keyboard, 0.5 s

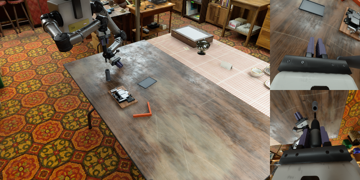R -254 725 1532, -2 100 3, -85 0 -52, 32. L -149 999 1629, 71 45 -54, -61 0 -79, 10. Base. Camera 1083, -1 62 79, 100 2 0

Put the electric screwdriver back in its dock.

R> d1 f41 s2 x32
